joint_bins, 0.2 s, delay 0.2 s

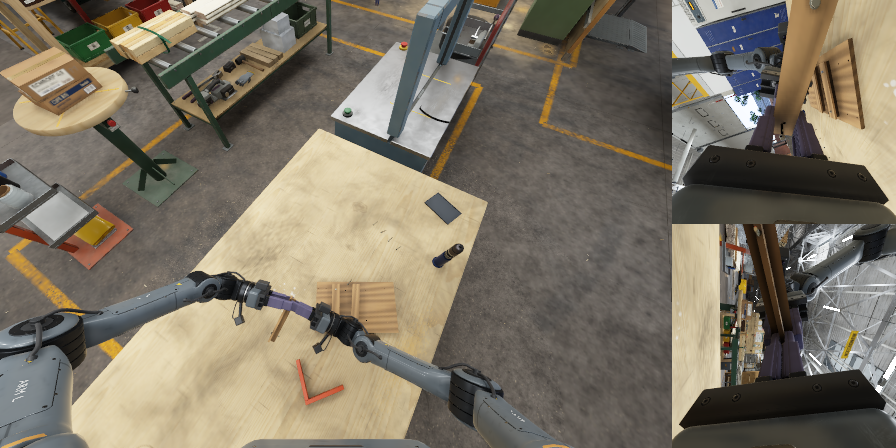R joints 8 14 -76 67 17 47 88, 303 139 164, 37 89 26, -46 -7 89, 5. L joints 45 53 -100 84 -20 57 82, 308 152 168, -22 -96 -20, 47 8 -88, 28. Torso joints 579. Base. Head 0 64. Camera 222 0 930, 44 0 -90, 0 -100 0

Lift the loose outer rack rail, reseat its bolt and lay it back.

128 128 128 128 128 128 128 18 128 128 128 128 128 128 128 0 128 128 128 128 128 128
